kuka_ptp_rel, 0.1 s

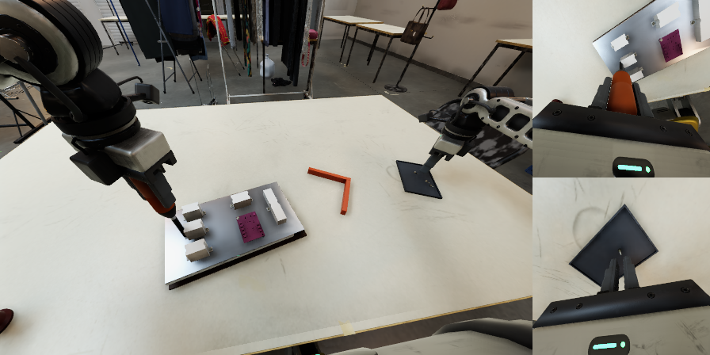R joints 71 68 -70 58 -97 88 -47, 451 -568 38, 0 0 -100, 59 -81 0, 10. L joints 108 46 -89 125 -72 94 -128, 328 142 184, 1 0 -100, -48 -88 -1, 34. Torso joints 304. Base. Head -8 46. Camera 120 -12 418, 69 -10 -72, -15 -99 0

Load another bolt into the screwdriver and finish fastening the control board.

R: PTP_REL {A1 -0.33, A2 -0.29, A3 -0.06, A4 -0.33, A5 0.01, A6 -0.41, A7 -0.04}
L: PTP_REL {A1 -0.34, A2 0.03, A3 -0.19, A4 0.09, A5 -0.43, A6 -0.23, A7 -0.01}
L: GRIP(0.0)
